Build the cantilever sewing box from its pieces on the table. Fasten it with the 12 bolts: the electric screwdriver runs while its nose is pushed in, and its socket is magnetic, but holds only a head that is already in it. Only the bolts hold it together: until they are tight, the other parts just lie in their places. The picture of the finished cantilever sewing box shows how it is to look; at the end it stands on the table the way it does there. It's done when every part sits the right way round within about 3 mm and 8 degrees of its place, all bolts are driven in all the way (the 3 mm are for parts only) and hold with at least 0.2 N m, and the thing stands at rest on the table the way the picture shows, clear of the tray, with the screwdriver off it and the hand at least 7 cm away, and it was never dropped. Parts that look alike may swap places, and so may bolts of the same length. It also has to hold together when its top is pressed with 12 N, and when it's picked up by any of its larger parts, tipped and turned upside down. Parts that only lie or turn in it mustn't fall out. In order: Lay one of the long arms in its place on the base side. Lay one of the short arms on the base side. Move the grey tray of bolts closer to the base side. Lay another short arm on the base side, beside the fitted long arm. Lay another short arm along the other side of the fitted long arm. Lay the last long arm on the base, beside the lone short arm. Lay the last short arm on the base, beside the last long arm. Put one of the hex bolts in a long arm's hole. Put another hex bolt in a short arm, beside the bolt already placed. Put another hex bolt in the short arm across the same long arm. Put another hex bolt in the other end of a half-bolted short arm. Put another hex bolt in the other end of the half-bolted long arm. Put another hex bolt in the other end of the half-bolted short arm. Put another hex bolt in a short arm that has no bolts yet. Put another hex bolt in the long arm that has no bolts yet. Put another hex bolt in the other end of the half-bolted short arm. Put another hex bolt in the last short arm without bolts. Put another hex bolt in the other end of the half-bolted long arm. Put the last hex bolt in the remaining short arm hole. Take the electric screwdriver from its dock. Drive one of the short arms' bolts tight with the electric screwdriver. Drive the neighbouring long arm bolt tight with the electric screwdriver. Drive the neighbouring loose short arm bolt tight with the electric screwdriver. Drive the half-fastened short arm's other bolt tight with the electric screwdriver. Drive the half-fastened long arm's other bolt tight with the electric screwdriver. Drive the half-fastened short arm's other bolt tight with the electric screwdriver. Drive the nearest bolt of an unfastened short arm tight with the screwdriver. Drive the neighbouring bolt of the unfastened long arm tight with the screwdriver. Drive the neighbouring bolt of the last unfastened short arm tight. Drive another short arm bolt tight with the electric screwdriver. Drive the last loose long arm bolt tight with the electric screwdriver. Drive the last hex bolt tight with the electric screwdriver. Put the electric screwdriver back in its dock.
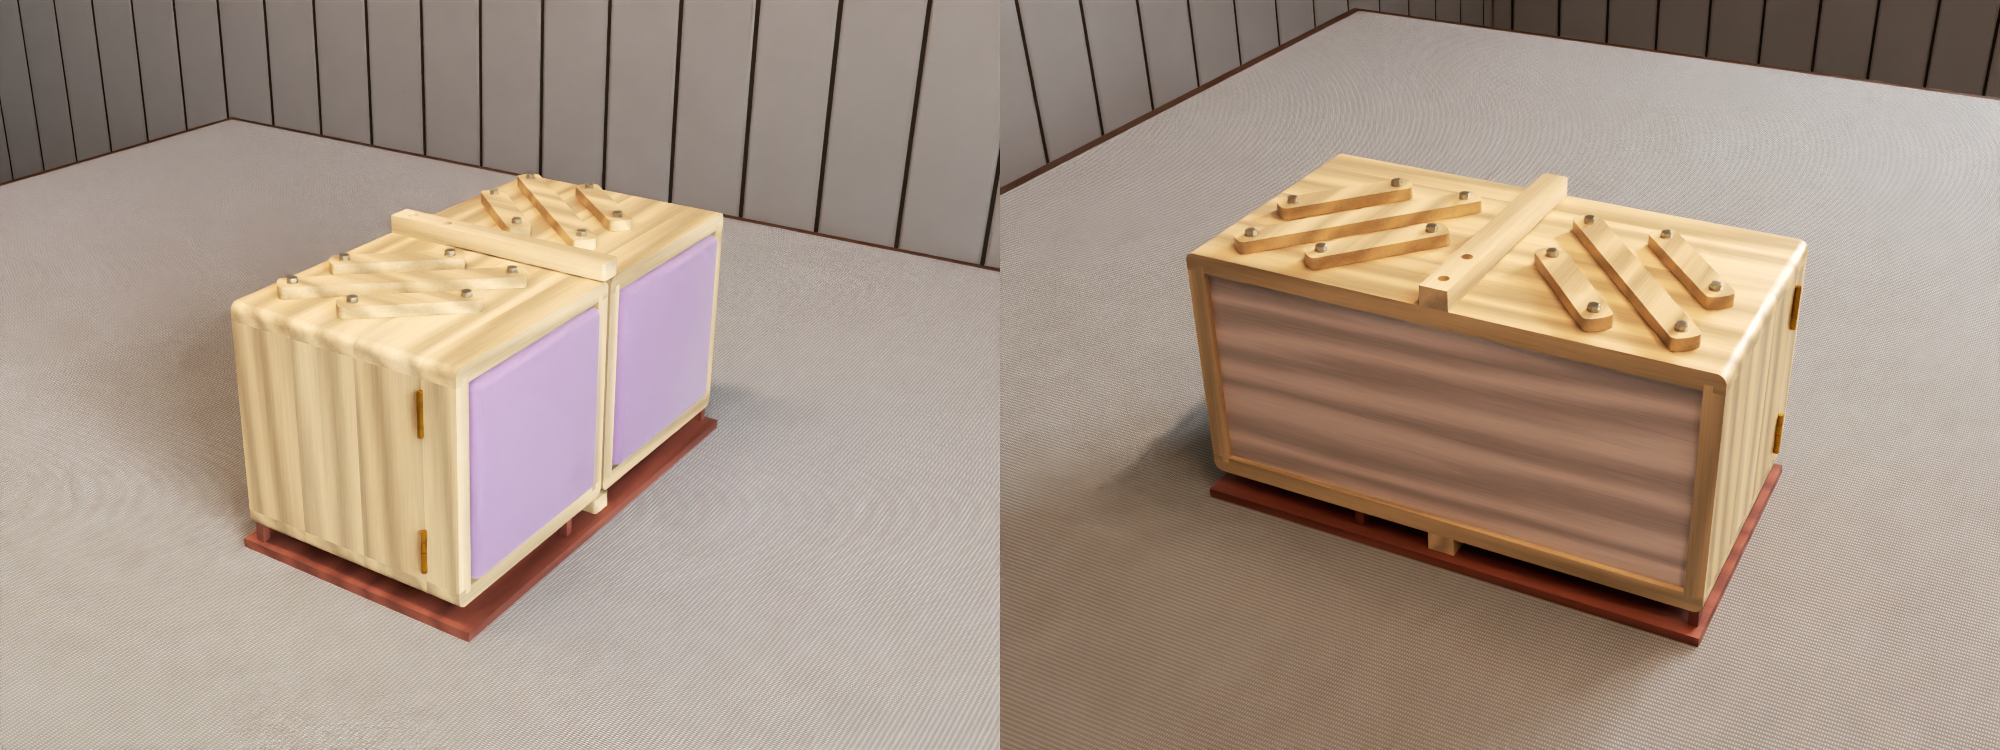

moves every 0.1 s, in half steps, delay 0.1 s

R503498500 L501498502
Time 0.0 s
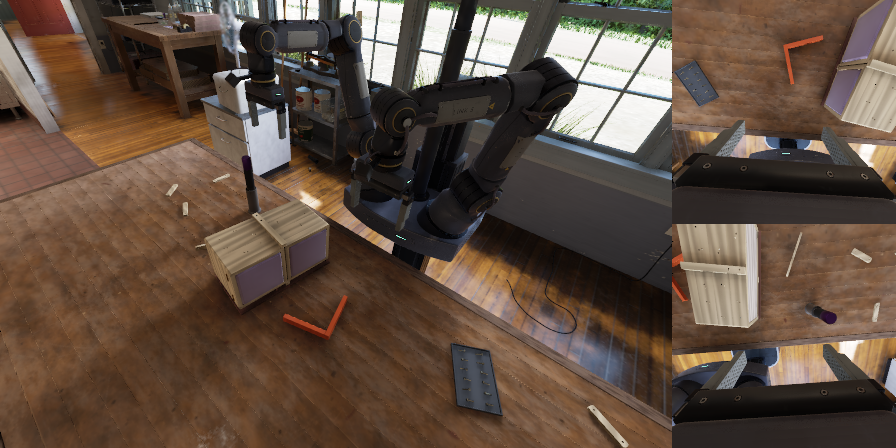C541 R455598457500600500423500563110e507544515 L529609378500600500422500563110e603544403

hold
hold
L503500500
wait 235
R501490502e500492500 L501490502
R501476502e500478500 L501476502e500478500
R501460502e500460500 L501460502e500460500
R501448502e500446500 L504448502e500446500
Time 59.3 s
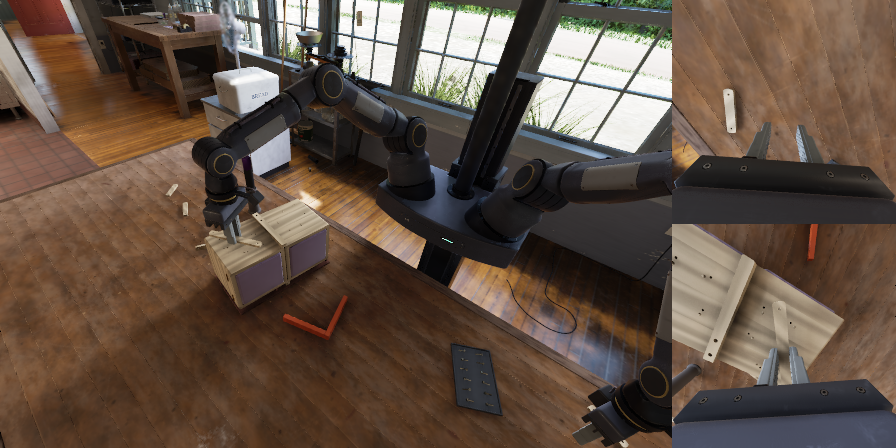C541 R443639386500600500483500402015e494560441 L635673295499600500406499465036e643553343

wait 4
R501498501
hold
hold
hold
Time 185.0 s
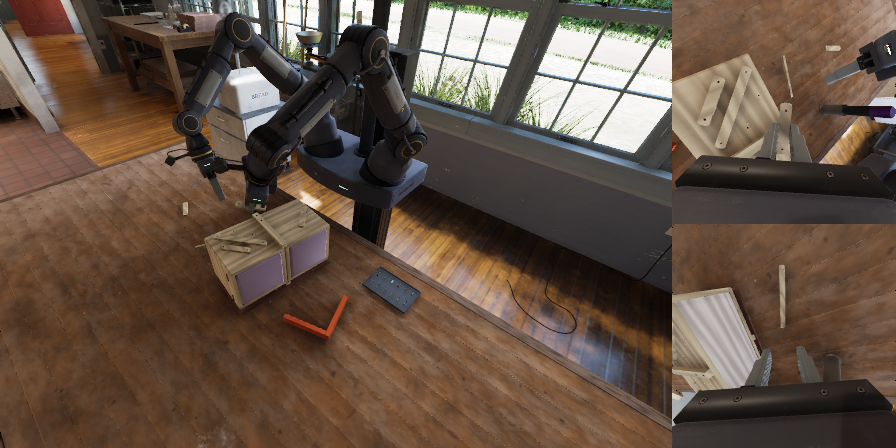C541 R414654441525595481453529583036e426547506 L448630404472593523493474596015e514540441

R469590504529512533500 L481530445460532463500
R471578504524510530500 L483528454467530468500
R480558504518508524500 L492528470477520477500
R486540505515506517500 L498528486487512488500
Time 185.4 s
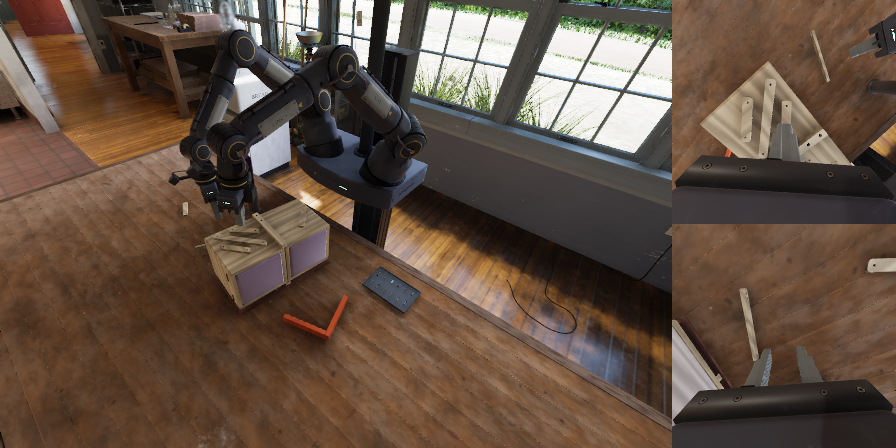C541 R408669442506600496455506589036e431552493 L444635395495600504509496600000e502549443

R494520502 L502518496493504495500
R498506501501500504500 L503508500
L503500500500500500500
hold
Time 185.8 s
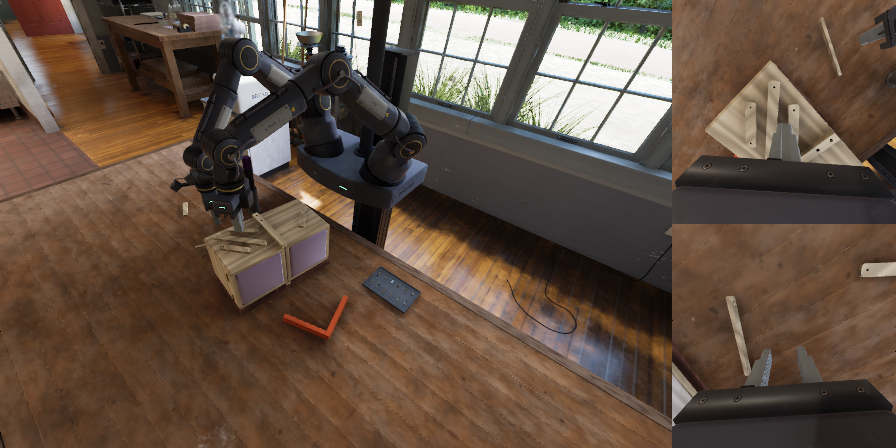C541 R406673442500600500457500590036e434555487 L444638394499600500512500599000e498553444

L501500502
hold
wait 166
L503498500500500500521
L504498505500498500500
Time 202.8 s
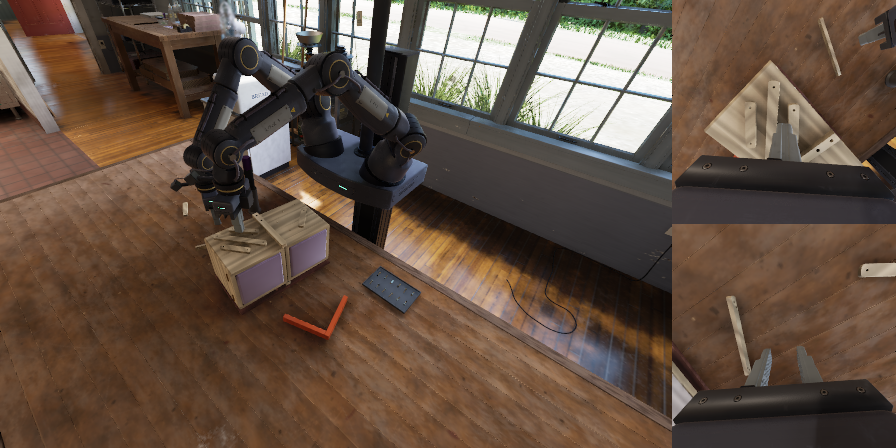C541 R406673442500600500457500590036e434555487 L444639394499600500512500599000e498553444

L507500508500494500500
L506500513500490500500
L506498513500488500500
L505498514500490500500
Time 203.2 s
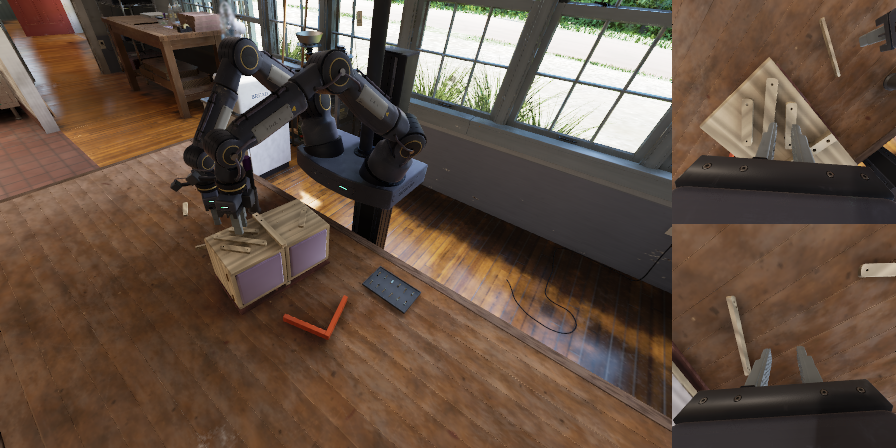C541 R406673442500600500457500590036e434555487 L445639395500600501507499600021e499552445

L505500512500492500500
L505502509500494500500
L504504505
L503506503e491506505
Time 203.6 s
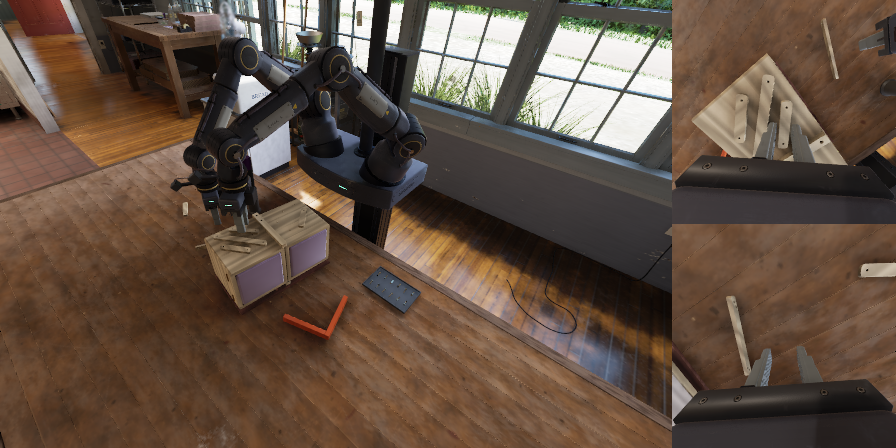C541 R406673442500600500457500590036e434555487 L445639397500600500501500600021e499551447

L500508503
R501500502 L500508503
L501508502
L503508500
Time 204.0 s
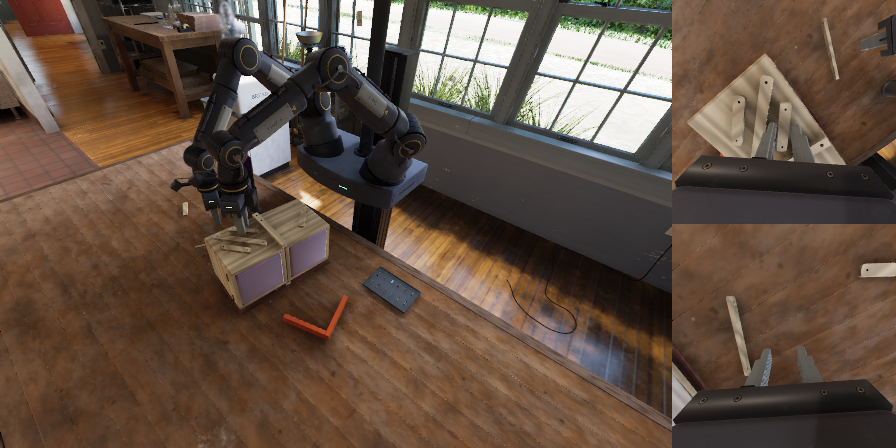C541 R406673442500600500457500590036e434555487 L445641398500600500501500600021e497552448

L503508500
hold
hold
L503500503498500501479
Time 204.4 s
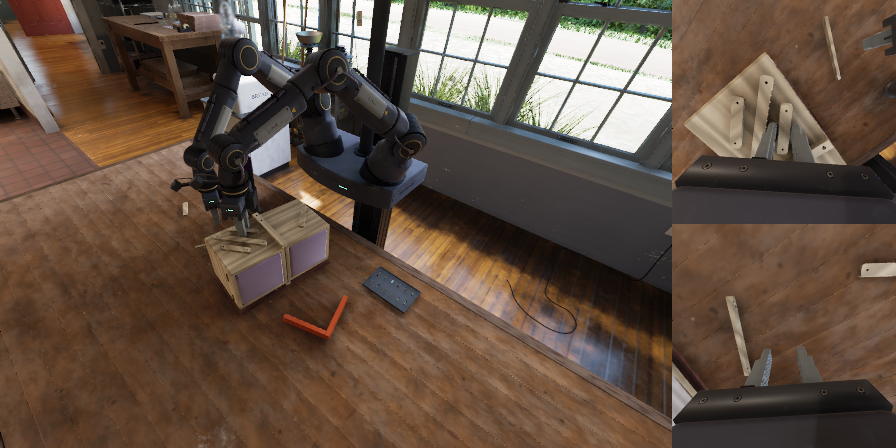C541 R406673442500600500457500590036e434555487 L445643398500600501501499600021e497552447

hold
hold
hold
hold
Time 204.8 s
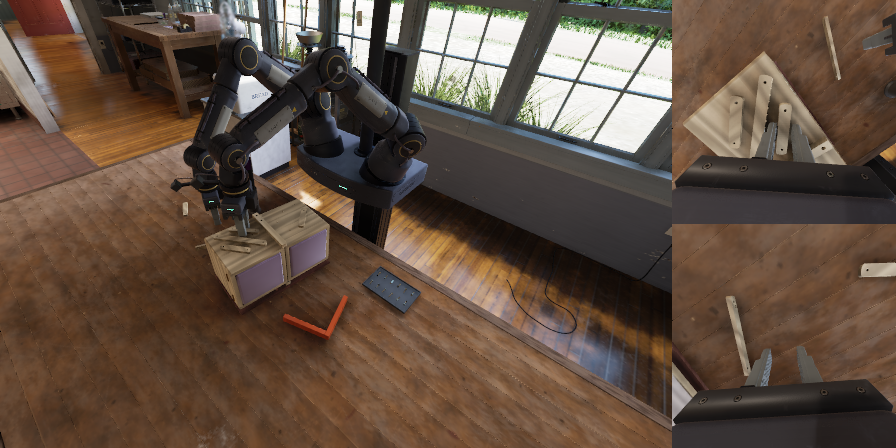C541 R406673442500600500457500590036e434555487 L445643398499600500501500600017e497552448

L503498500
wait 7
L503496500
L502488499
L500482497500502500500
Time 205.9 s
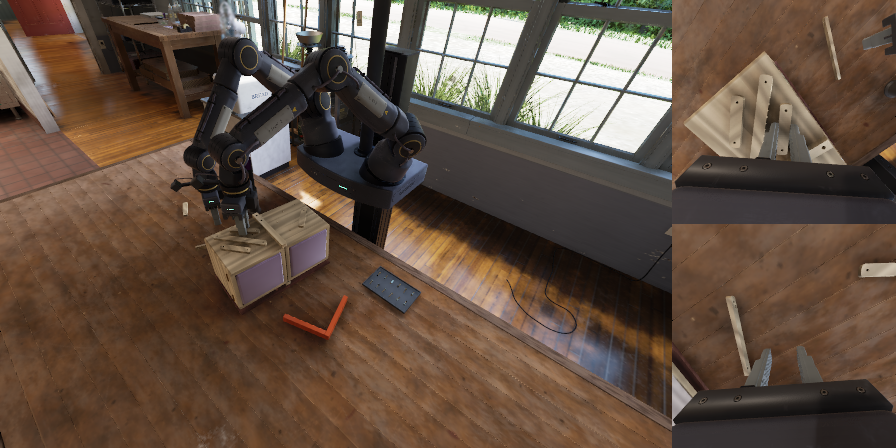C541 R406673442500600500457500590036e434555487 L445642398499600500501500600015e497552448

L501482492500508500500
L502486485500512500500
L503492482500514500500
L502494485500512500500
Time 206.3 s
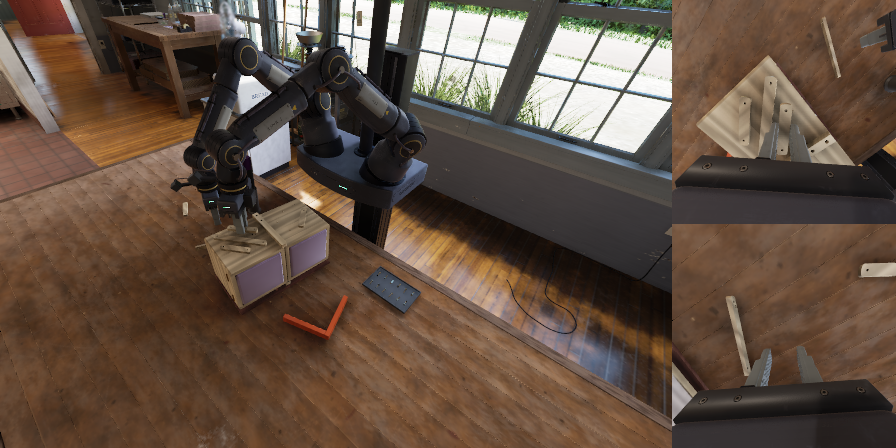C541 R406673442500600500457500590036e434555487 L445639395499600500507500600015e498552446

hold
hold
hold
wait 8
L503498500
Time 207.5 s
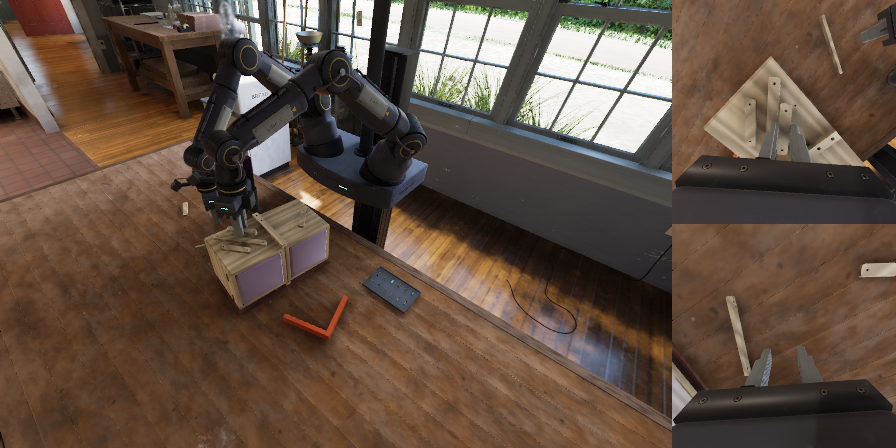C541 R406673442500600500457500590036e434555487 L445639394499600500511500599015e498552445

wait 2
L502502509
L502508520502502499500
L500512521500502497500
L499514514
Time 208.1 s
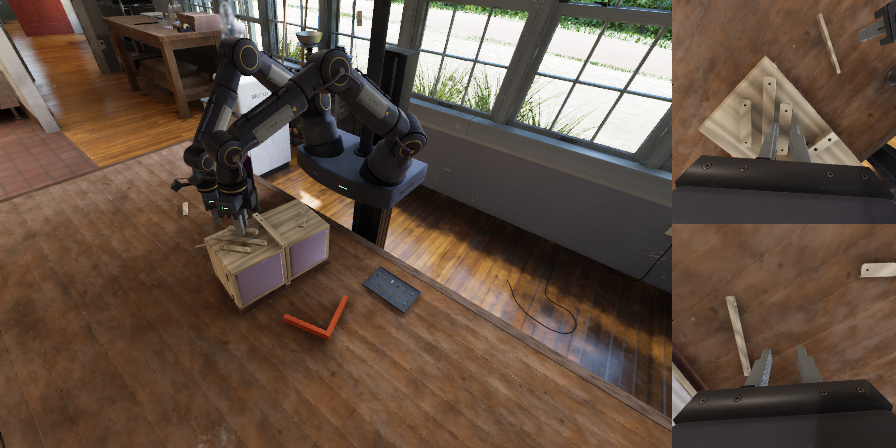C541 R406673442500600500457500590036e434555487 L445640396500600501512499599015e498552445

L500512506
L501510502
L504506502
L507502505
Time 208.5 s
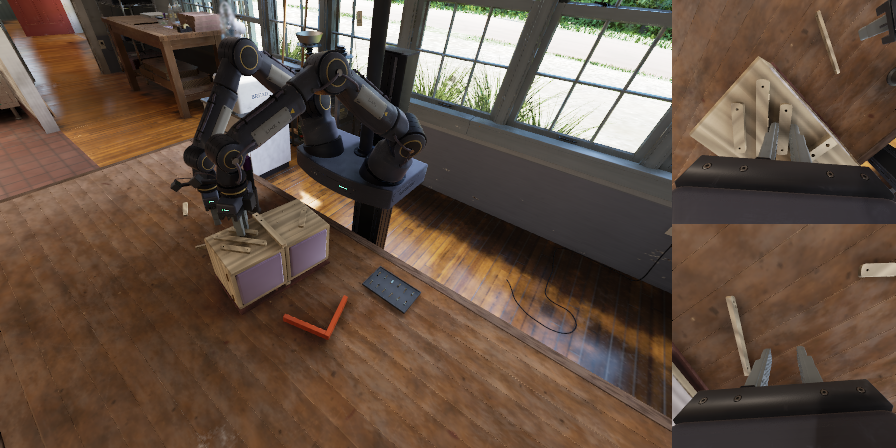C541 R406673442500600500457500590036e434555487 L445643397501600500512500599015e497553446

L507502505502500499500
L507502499
L506502498
L503504497
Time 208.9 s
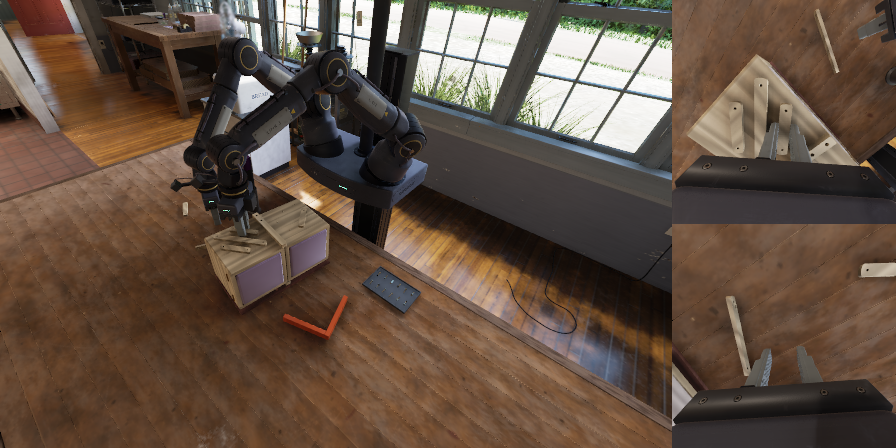C541 R406673442500600500457500590036e434555487 L445643397501600501512499599015e497553446

L500504500
R503498500 L497504500
hold
hold
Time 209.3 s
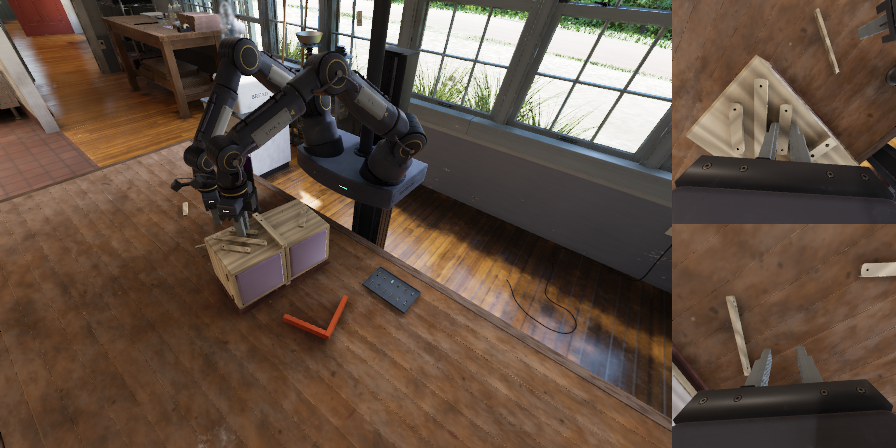C541 R406673442500600500457500590036e434555487 L445643397501600501512499599015e497553446

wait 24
L498500501
L500494500
L503486500
L505478509
L507478517
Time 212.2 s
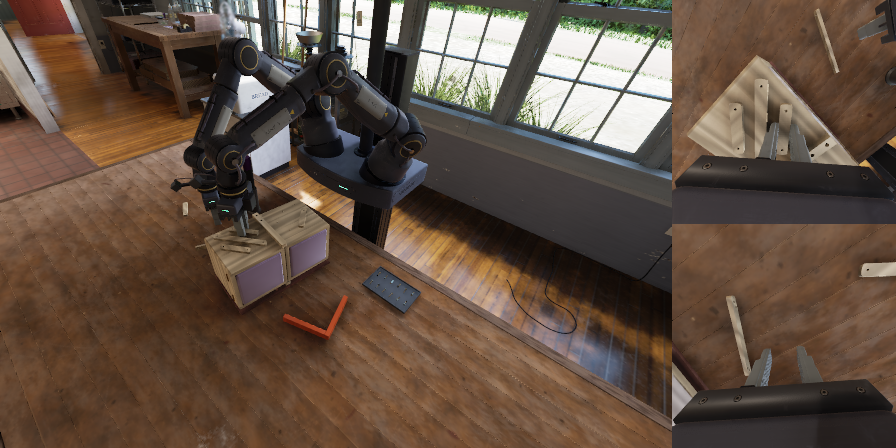C541 R406673442500600500457500590036e434555487 L445642397501600501512499599015e498552446

L507482520
L505486517500496500500
L504492510500482500500
L504498505500466500500
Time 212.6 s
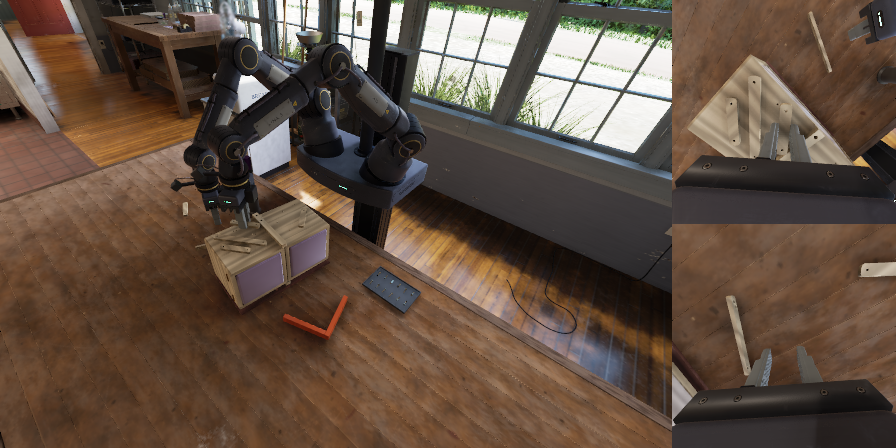C541 R406673442500600500457500590036e434555487 L446639401501600501510499600015e499549449

L503500500500446500500e488510516
L503500500497428500500
L501498502497412500500
L501496502497400500500
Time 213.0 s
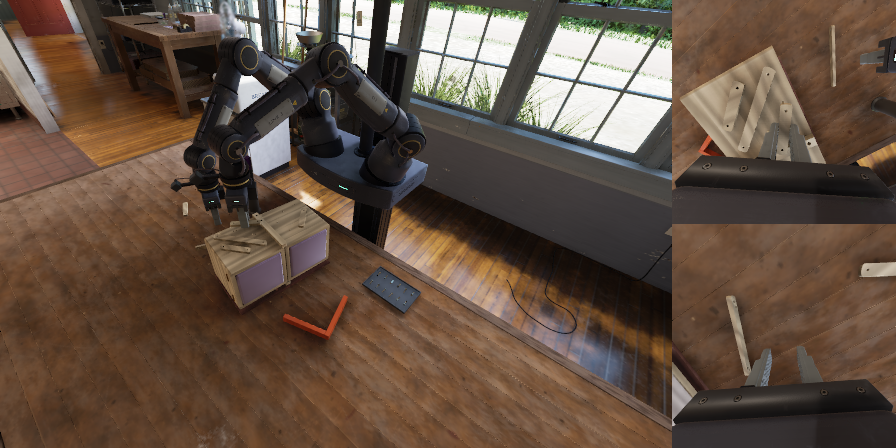C541 R406673442500600500457500590036e434555487 L446639401501600500467500594015e496551453

L503498500500392500500
L501498502498388501500e480518523
L501500502497386500500
L503500503497386500500
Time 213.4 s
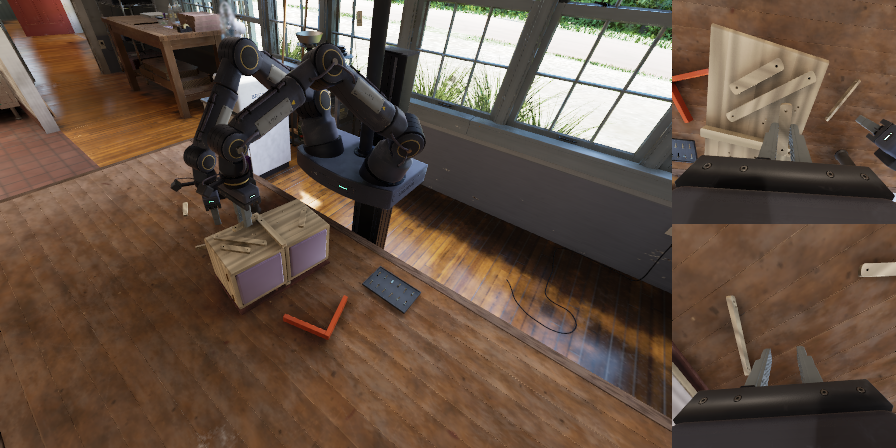C541 R406673442500600500457500590036e434555487 L446638401501600501415500553015e494552456

L503498500498386501500
L503498500498386501500e479524518
L501500502500386500500
L501500502499388498500
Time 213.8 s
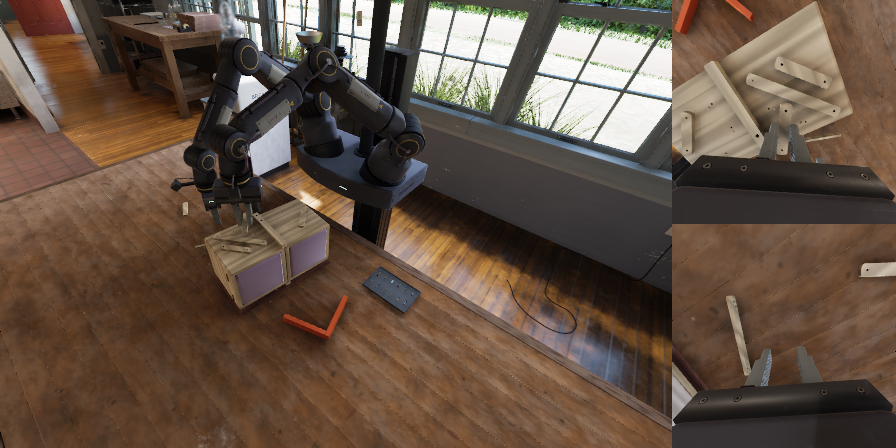C541 R406673442500600500457500590036e434555487 L446639401501600500407501464015e489558462

L503498500497392500500
L503498500497396500500e483522517
L504500502498416501500
L503500500498432501500
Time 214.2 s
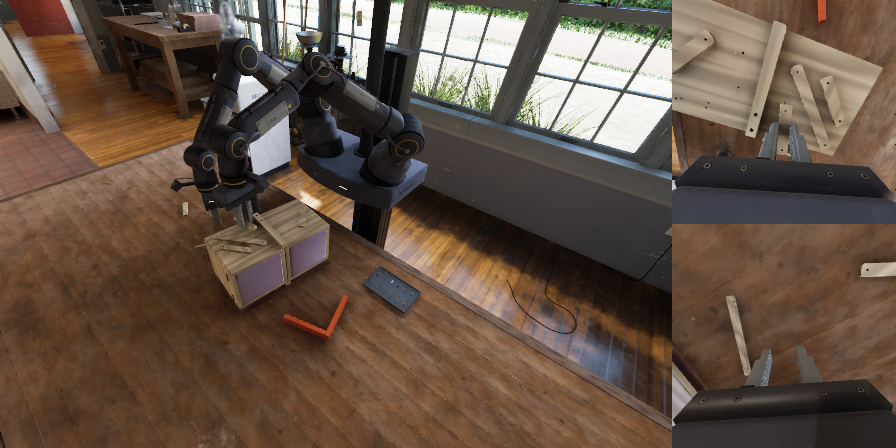C541 R406673442500600500457500590036e434555487 L446639401501600500456501410015e486561466

L503498500500450500500
L503498500500466500500
L503498500500484500500
hold
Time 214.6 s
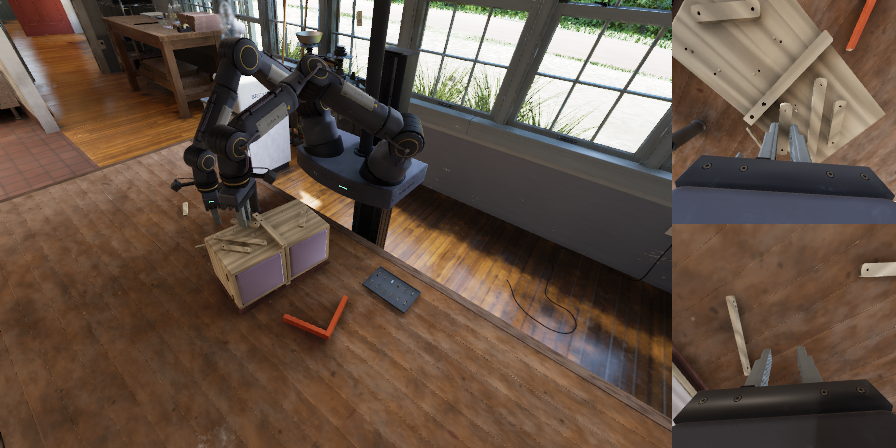C541 R406673442500600500457500590036e434555487 L446639401501600500487500401015e485562466

hold
L503498500500500500500
hold
hold
hold
L501500502
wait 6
L502504490500500503500
L501512480498498504500
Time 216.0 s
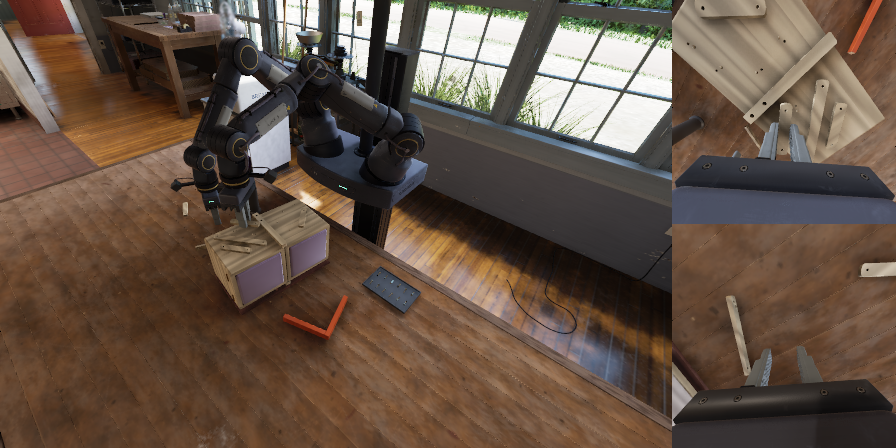C541 R406673442500600500457500590036e434555487 L446639401501600500488500401015e485562466

L501516480
L499516487500500503500
L498510494
L502508499
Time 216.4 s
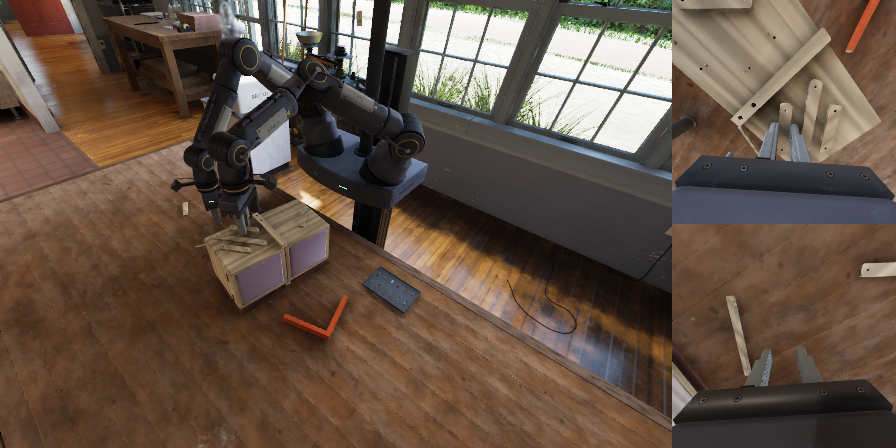C541 R406673442500600500457500590036e434555487 L445642397499600500488500401015e485564463

L503504503
L505502506
L505500503
L506500500
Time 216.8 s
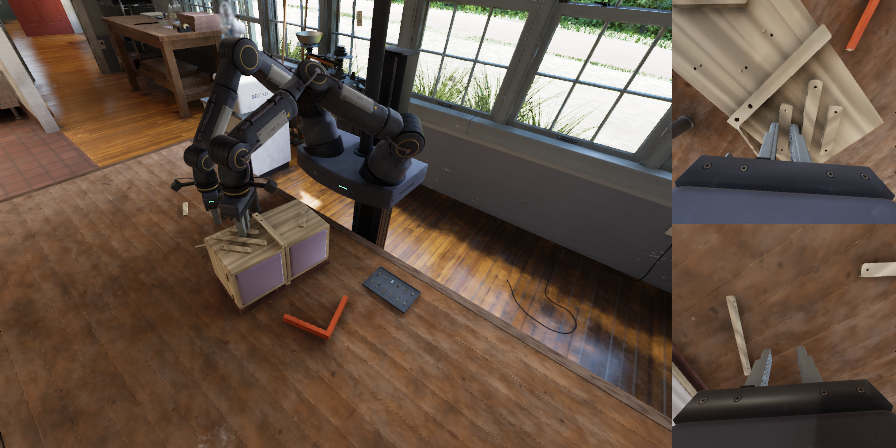C541 R406673442500600500457500590036e434555487 L445643397499600500488499401015e485564463

L504502499
L502504499
L497504500
L496502501
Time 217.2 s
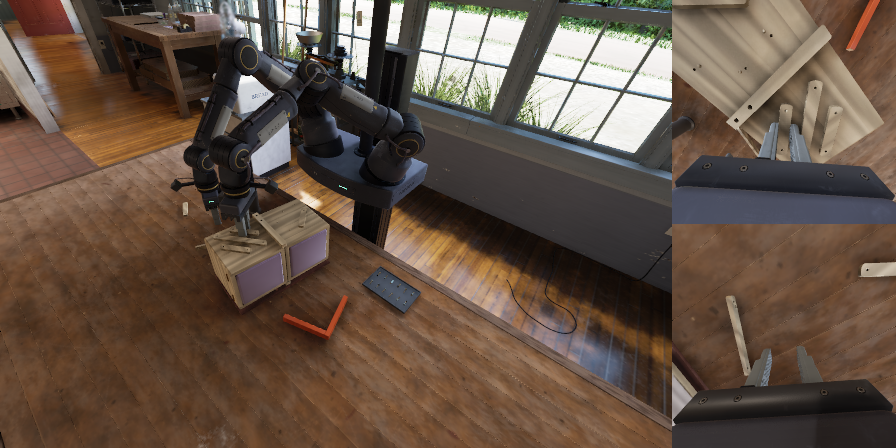C541 R406673442500600500457500590036e434555487 L445643397499600500488500401015e485564463

hold
L496502501
hold
hold
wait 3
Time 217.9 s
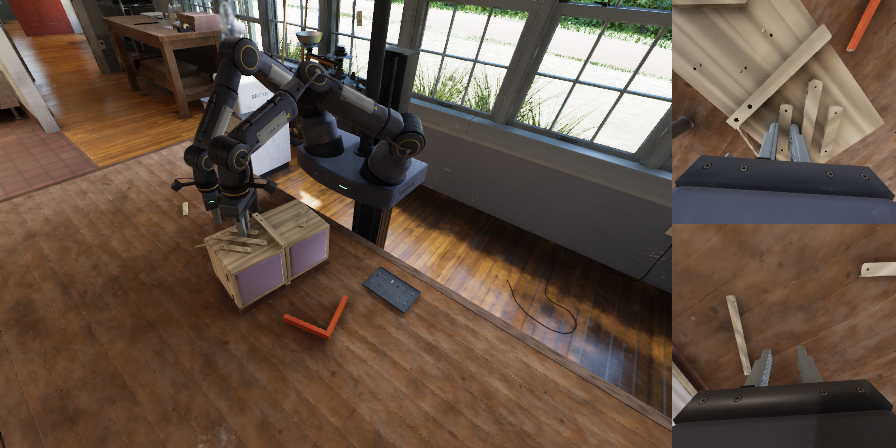C541 R406673442500600500457500590036e434555487 L445643397499600500489500401015e485565462

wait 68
L498502501
L501502502
L504502502500500503514
L504502502500500503508
hold
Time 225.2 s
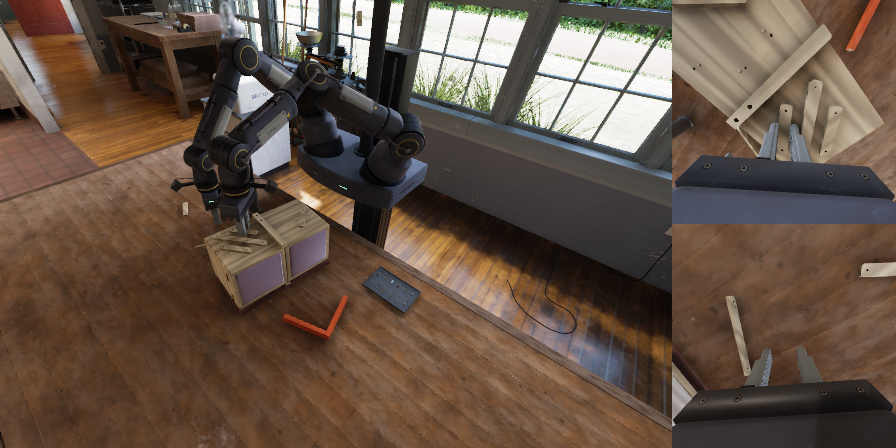C541 R406673442500600500457500590036e434555487 L445643397498600500489500401015e485564463

hold
hold
L503500500500500500500
R502500496 L503490500500502500500
R501500483 L500476500500504500500e500500500
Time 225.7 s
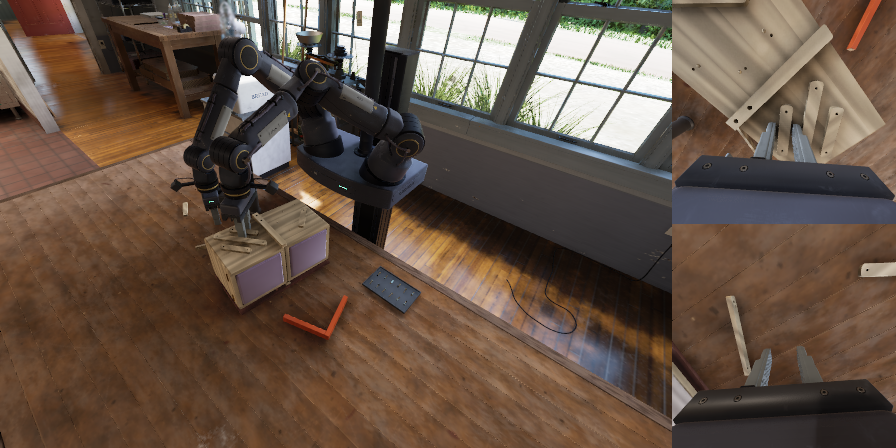C541 R406673442500600500457500590036e434555487 L445644397498600500489500401023e485564463

R501502465 L510460496500512500513
R501500446 L528452489500524500500
R500502436502500499500 L555454478500538500500
R499504432 L581464471500550500500
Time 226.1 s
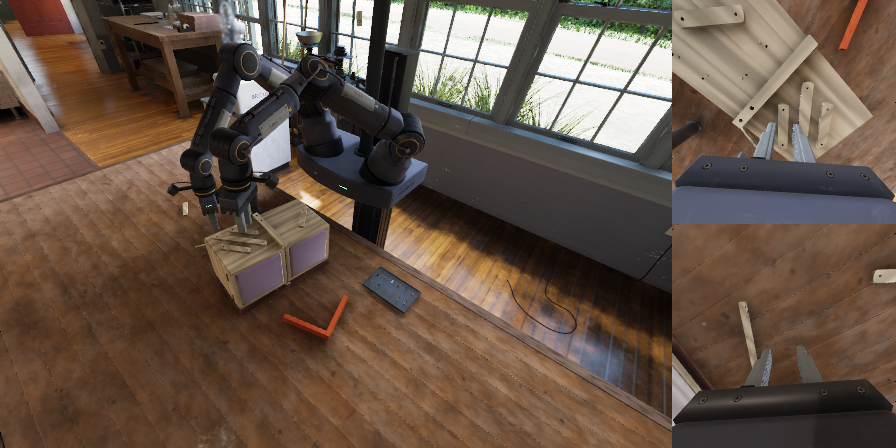C541 R406674434500600500457500590036e435561481 L449636395498600500477500403023e488558462

R498510438 L597472468500558500500
R500516449 L600476468499560498500e541452480
R502522469 L597476468499560498500
R499530487 L598476467499560498500
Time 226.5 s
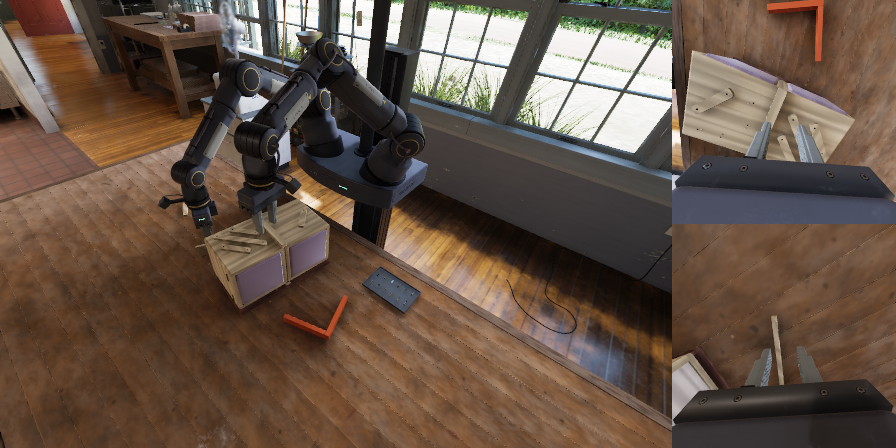C541 R405676423501600501457499590036e435568476 L465631390498600500444499417036e495550460

R499528498498500501500 L600474462500562500500e552458468
R501520502 L599474464500562500500
R503510503 L600476462499562498500
R501506502 L597478462499560498500
